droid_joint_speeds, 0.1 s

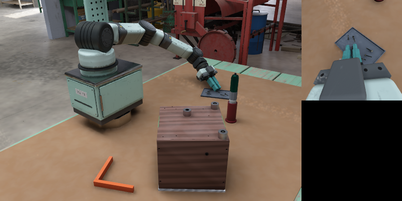R joints -106 97 -57 55 11 57 107, 249 521 26, 79 -23 -58, -28 -96 0, 10. Camera 890 -694 634, -61 66 -45, 75 66 -4

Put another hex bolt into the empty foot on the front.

[0.01, 0.05, 0.00, -0.08, 0.00, 0.04, 0.04, 0.89]
